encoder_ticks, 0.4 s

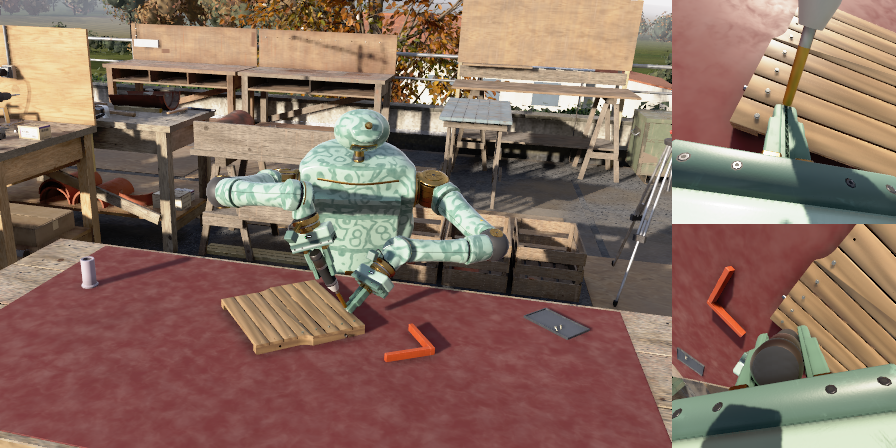R joints 120 33 -88 86 -102 95 -141, 618 -104 179, 10 35 -93, -22 -90 -37, 32. L joints 90 32 -84 114 60 -56 -128, 566 -33 54, 45 -64 -62, -82 -58 0, 1. Torso joints 151. Base. Camera 2092 -129 826, -94 3 -33, 2 100 3
3411,2426,1052,3022,891,3131,439,32,3070,2409,1090,3349,2733,1413,591,1,151,0,0,2048

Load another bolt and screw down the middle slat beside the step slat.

3412,2426,1052,3023,891,3131,439,0,3066,2411,1091,3349,2728,1420,589,16,151,0,0,2048
